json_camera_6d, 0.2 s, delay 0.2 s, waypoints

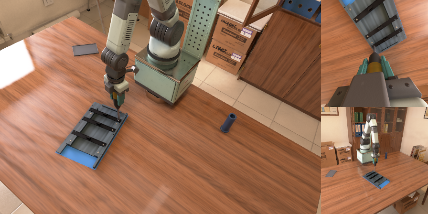R -185 -34 973, -11 61 78, -73 -58 35, 36. Camera 1703, 12 -62 -78
{"arm": {"position": [-0.185, -0.034, 0.973], "rotation": [-0.671, 0.533, -0.515, -0.732, -0.583, 0.352], "gripper": 0.036}}

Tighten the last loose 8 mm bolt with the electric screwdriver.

{"arm": {"position": [-0.181, -0.034, 0.974], "rotation": [-0.668, 0.529, -0.523, -0.734, -0.583, 0.348], "gripper": 0.000}}
